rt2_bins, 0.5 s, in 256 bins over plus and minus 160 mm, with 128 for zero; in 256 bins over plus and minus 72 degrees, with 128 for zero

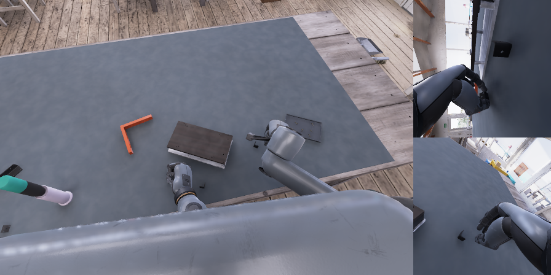R 400 -273 56, 0 0 -100, 87 -48 0, 10, tips 17 34 124, 25 60 124, 6 60 124, -13 40 67. L 327 94 19, 38 64 -67, -91 37 -18, 8, tips 17 -29 123, 25 -62 124, 6 -45 65, -13 -42 58. Base. Camera 113 -8 694, 45 -6 -89, -12 -99 0

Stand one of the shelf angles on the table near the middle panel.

0 128 128 128 128 128 128 229 128 128 128 128 128 128 128 128 128 128 128 128 128 128 128 128 128 128 221 127 134 129 129 121 129 128 128 128 128 128 128 128 128 128
